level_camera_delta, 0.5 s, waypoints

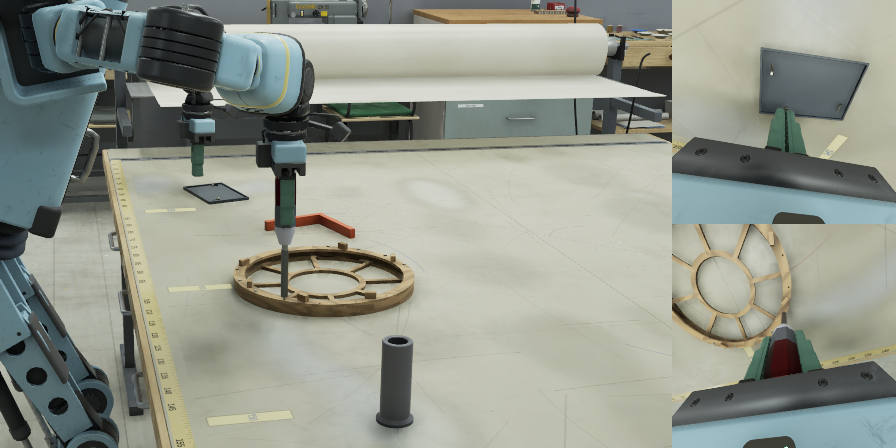R -69 456 1628, 0 100 0, 17 0 -99, 32. L -300 570 2378, -1 100 -6, 41 -5 -91, 2. Base. Camera 620, 1 28 96, 100 -2 0

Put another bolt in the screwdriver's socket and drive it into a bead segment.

R500505500500500500468 L548469441471541495498
